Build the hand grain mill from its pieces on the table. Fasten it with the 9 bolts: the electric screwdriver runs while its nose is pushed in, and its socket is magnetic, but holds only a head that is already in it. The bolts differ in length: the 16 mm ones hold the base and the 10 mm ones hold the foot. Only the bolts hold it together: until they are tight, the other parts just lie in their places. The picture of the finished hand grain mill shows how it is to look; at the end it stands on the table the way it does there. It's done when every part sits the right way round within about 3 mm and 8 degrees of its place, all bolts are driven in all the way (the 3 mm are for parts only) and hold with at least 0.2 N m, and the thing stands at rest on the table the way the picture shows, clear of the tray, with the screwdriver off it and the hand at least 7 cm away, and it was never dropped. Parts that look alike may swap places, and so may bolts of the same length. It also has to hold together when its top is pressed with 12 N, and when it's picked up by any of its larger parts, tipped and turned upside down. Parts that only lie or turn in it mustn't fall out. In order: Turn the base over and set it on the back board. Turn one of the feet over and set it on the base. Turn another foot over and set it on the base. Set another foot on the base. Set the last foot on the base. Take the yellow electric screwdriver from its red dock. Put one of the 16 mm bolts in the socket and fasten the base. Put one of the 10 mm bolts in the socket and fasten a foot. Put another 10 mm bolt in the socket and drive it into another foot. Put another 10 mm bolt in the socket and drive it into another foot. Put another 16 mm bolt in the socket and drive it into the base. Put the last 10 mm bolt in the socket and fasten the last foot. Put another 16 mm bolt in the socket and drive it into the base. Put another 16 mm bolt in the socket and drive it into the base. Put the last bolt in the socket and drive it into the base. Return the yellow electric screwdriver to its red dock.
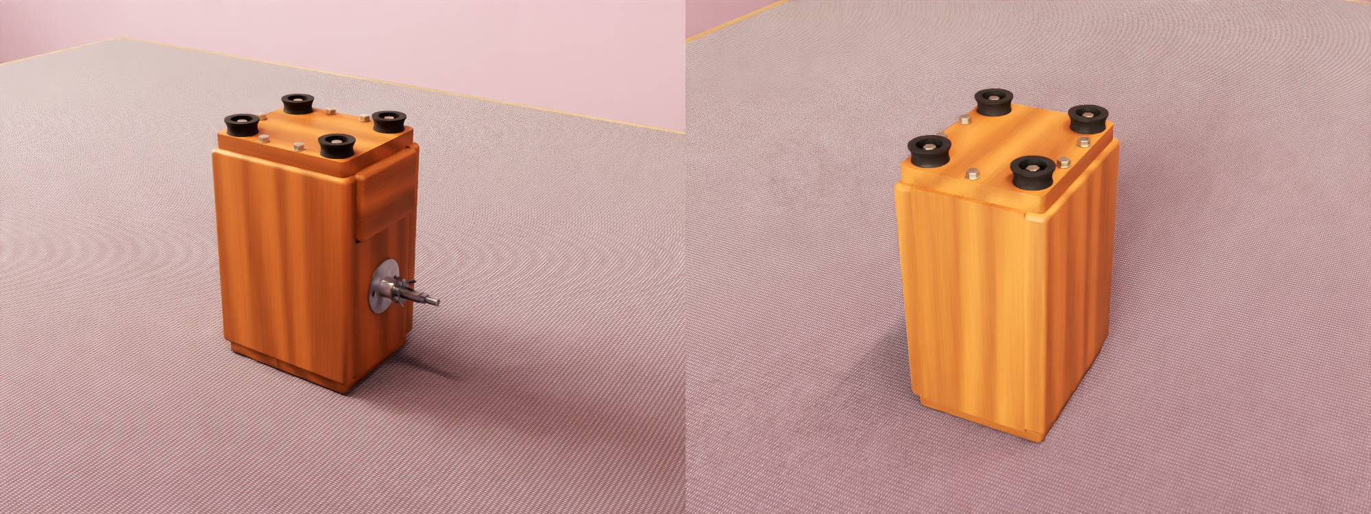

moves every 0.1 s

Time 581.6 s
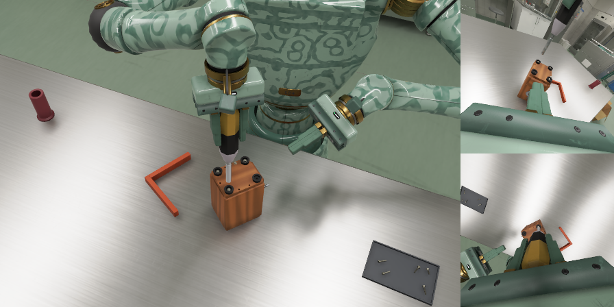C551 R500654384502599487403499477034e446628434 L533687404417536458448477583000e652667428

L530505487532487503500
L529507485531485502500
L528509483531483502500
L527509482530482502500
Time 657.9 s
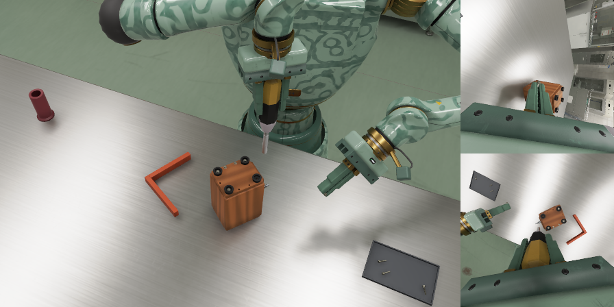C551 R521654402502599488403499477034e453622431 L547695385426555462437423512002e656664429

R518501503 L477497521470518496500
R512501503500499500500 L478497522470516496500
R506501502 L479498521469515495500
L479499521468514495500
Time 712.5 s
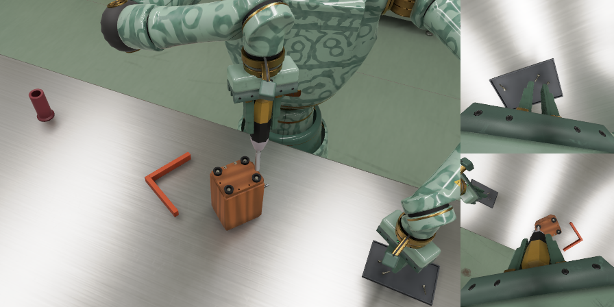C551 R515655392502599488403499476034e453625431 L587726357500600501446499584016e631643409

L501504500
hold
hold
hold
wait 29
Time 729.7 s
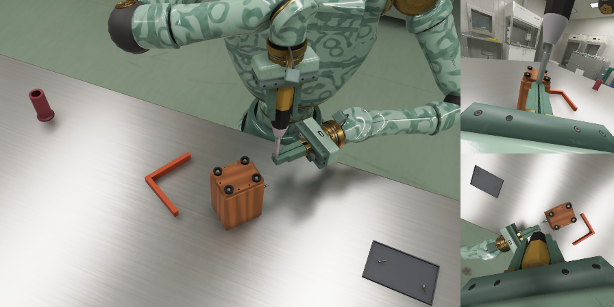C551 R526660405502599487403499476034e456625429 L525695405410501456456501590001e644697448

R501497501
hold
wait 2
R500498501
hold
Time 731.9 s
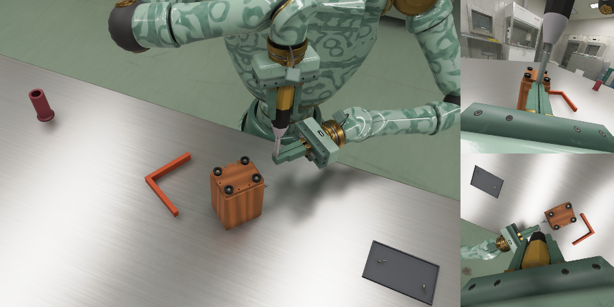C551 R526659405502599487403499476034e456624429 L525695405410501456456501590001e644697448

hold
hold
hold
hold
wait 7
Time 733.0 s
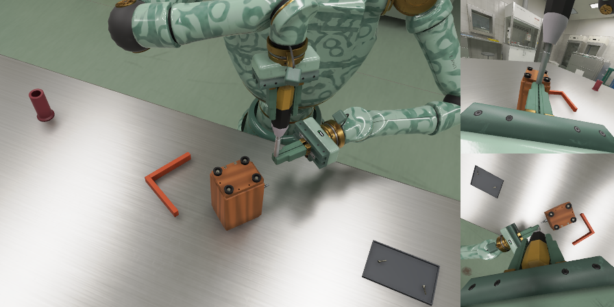C551 R526659405502599487403499476034e456624429 L525695405410501456456501590001e644697448

hold
hold
hold
hold
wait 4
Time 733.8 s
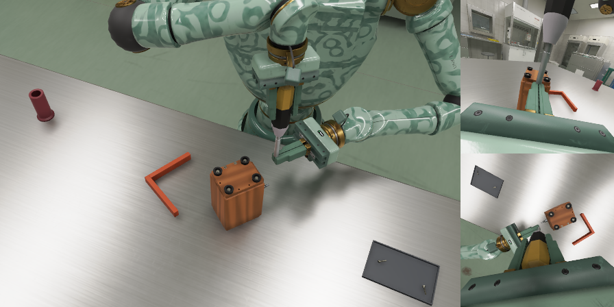C551 R526659405502599487403499476034e456624429 L525695405410501456456501590001e644697448

hold
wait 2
L500500501500500500514
L500500501500500500510
hold
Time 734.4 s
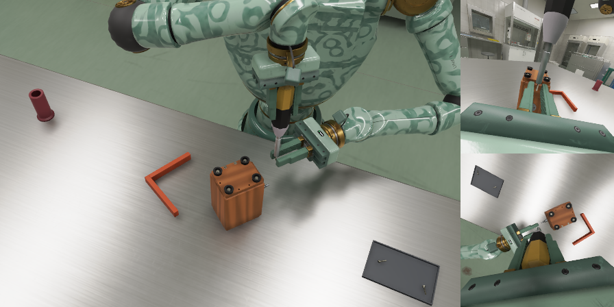C551 R526659405502599488403499476034e456625429 L525695405410501456456501590015e644697448

hold
hold
hold
R499496500
R497493496
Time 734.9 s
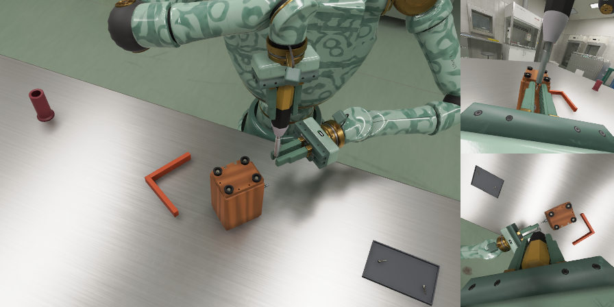C551 R526659404502599488403499476034e456624429 L525695405410501456456501590011e644697448

R494490491
R490490484e499501501 L499499500
R487491479 L498497500501500499496
R484494477 L495493498502500497500
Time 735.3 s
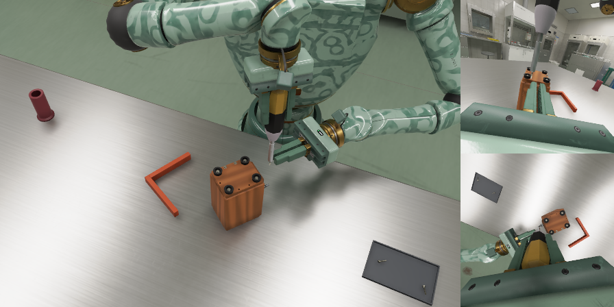C551 R521656397502599488403499476034e456624430 L524694405410502456456501590003e643696448

R482497477 L491491496503500495500
R481498478 L485491492504500493500
R481500481 L480493491504500491500
R484500487 L478497490504500490500
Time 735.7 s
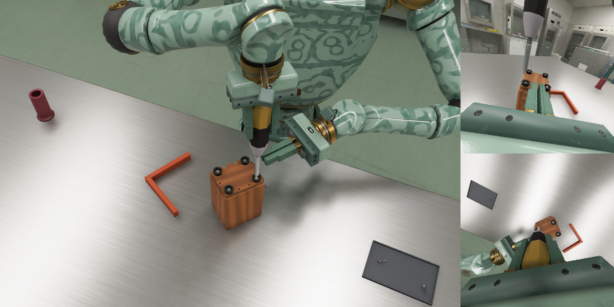C551 R514656389502599488403499476034e453626430 L517691401411514456456501590003e639689435

R489500492 L478501490505500490500
R495499497 L481505491504500491500
L486506493503500493500
R500498501 L492507496502500496500
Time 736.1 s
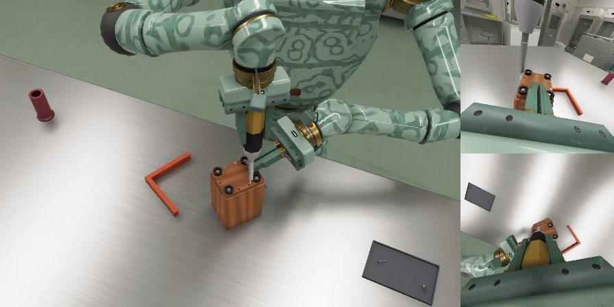C551 R511656387502599488403499476034e452627431 L510693398413526457456501590003e630683424

L497507499
L500508501
L500511501
L500514501
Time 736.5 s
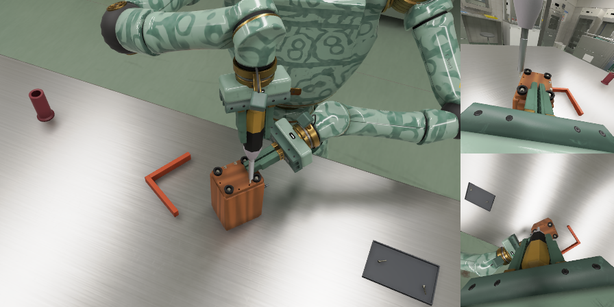C551 R512656387502599487403499476034e452627431 L509694398413524457456501590003e629684424

L501516500
hold
hold
hold
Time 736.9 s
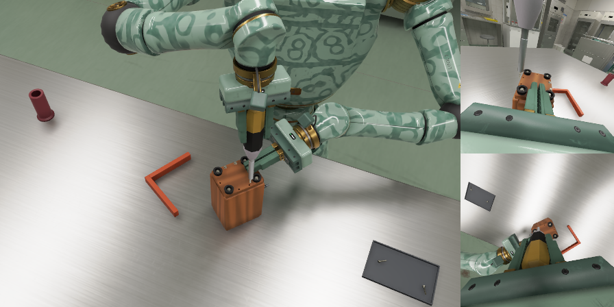C551 R512656387502599488403499476034e452627431 L509694398412522457456501590003e629685426

hold
hold
hold
hold
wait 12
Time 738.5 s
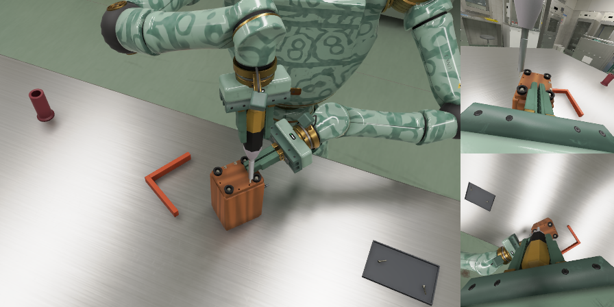C551 R512656387502599487403499476034e452627431 L509694398412522457456501590003e629685426

hold
hold
hold
hold
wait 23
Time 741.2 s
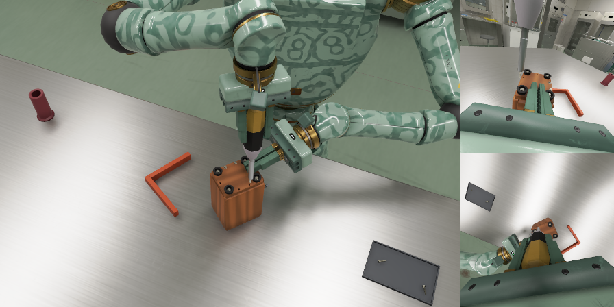C551 R512656387502599487403499476034e452627431 L509694398412522457456501590003e629685426

hold
hold
hold
hold
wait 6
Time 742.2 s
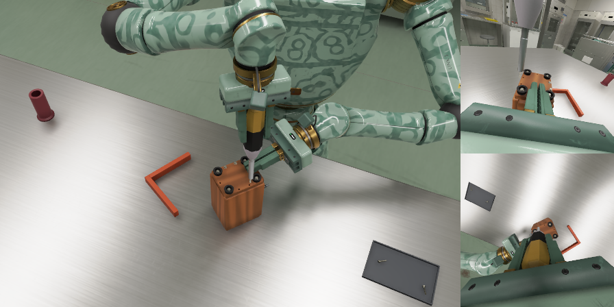C551 R512656387502599487403499476034e452627431 L509694398412522457456501590003e629685426

R499501501
R498503502e498505500
R498505502
R498507501
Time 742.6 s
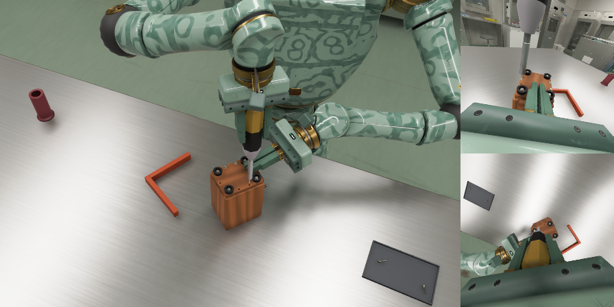C551 R511658388502599487403499476034e451629431 L509694398412522457456501590003e629685425

R499506500
R500504499
R500503499
R500503499
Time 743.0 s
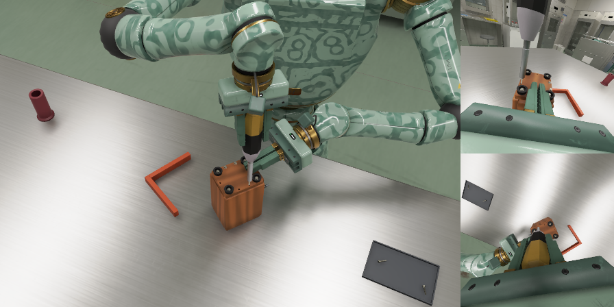C551 R511660389502599487403499476034e451631431 L509694398412522457456501590003e629685425

hold
R500501499
hold
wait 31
R499500499
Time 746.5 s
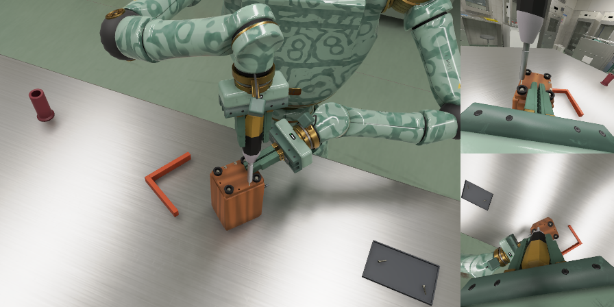C551 R511660389502599487403499476034e451631431 L509694398412522457456501590003e629685425

R499501499
R499502499
R500503499
R500504499
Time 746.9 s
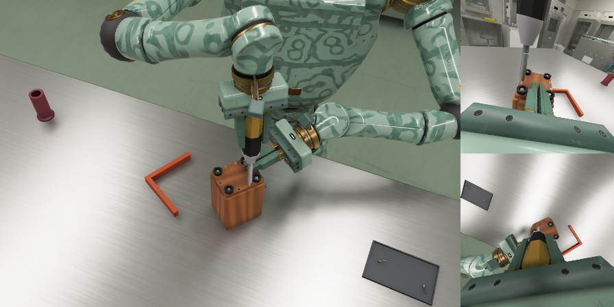C551 R511661389502599487403499476034e451632431 L509694398412522457456501590003e629685425

R500504499
R499504499
R499504499
R499505499
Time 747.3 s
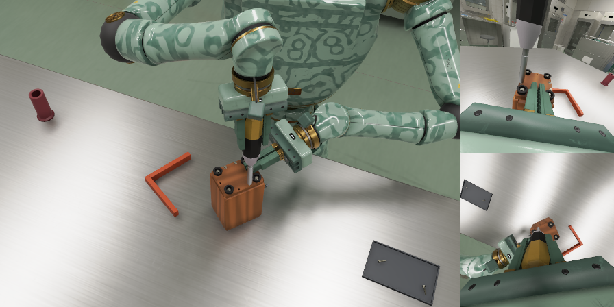C551 R511662389502599487403499476034e450633431 L509694398413522457456501590003e629685425

hold
R499504499
hold
R499504498
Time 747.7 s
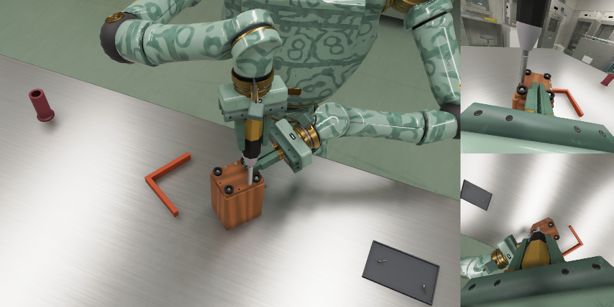C551 R511663389502599487403499476034e450633431 L509694398413522457456501590003e629685425

hold
R500504499
hold
hold
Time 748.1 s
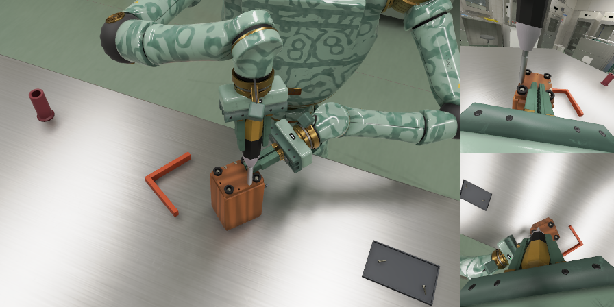C551 R511663389502599487403499476034e450633431 L509694398413522457456501590003e629685425

R499504499
hold
hold
hold
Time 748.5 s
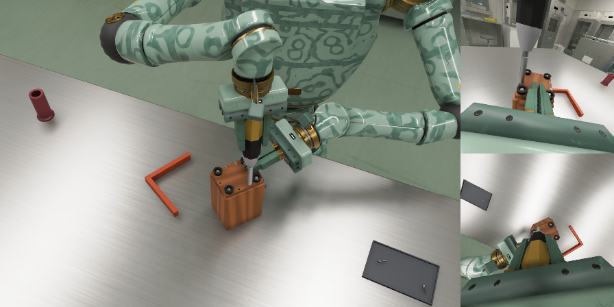C551 R511663389502599487403499476034e450634431 L509694398413522457456501590003e629685425

hold
R499504499
hold
R500504498
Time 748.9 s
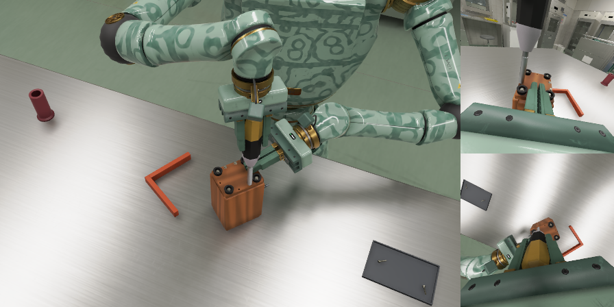C551 R511663389502599487403499476034e450634431 L509694398413522457456501590003e629685425

hold
R499504499
R499504499
hold
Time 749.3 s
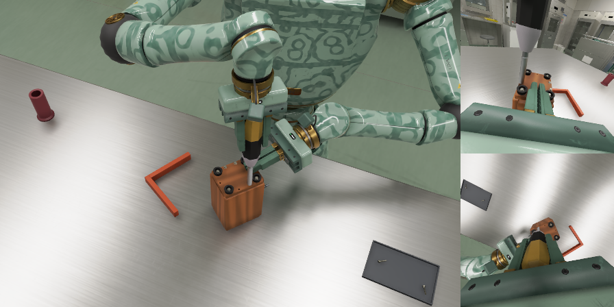C551 R511663389502599487403499476034e450634431 L509694398413522457456501590003e629685425

hold
hold
hold
hold
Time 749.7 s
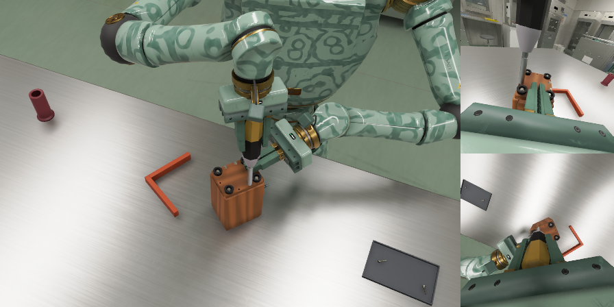C551 R511664389502599487403499476034e450634431 L509694398413522457456501590003e629685425

R499504499
hold
hold
hold
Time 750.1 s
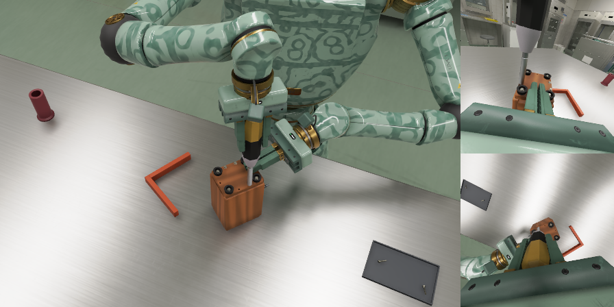C551 R511664389502599487403499476034e450634431 L509694398413522457456501590003e629685425

hold
R500504499
hold
R499504499
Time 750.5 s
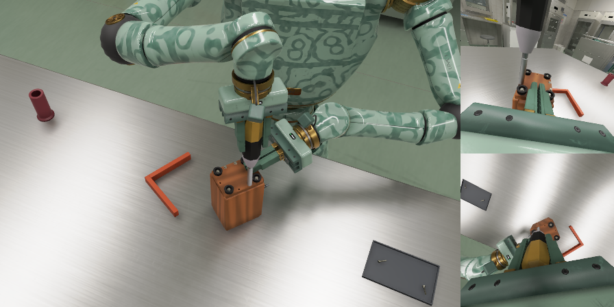C551 R511664389502599487403499476034e450634431 L509694398413522457456501590003e629685425

R499504499
hold
hold
hold
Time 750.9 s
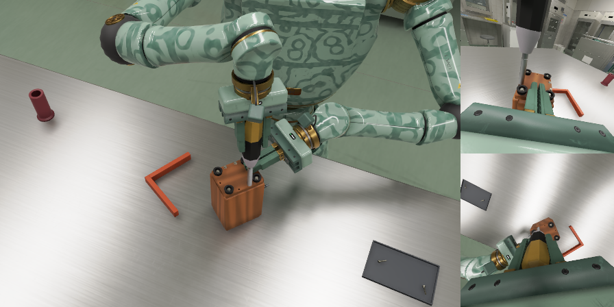C551 R511664389502599487403499476034e450634431 L509694398413522457456501590003e629685425

hold
R500504498
hold
R499504499
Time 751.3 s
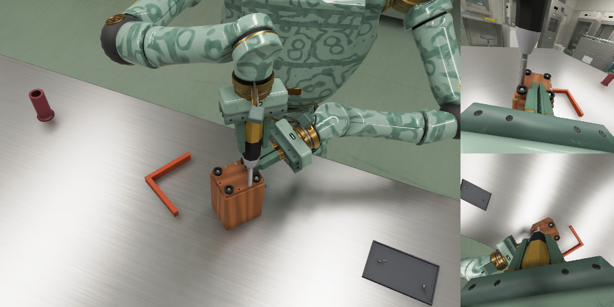C551 R511664388502599487403499476034e451634431 L509694398413522457456501590003e629685425

R499504499
hold
hold
hold
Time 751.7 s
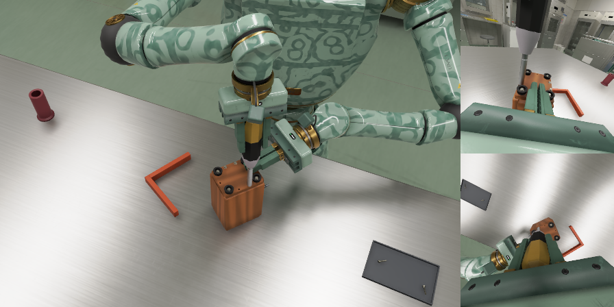C551 R511664388502599487403499476034e450634431 L509694398413522457456501590003e629685425

R500505499
R499504499
hold
hold
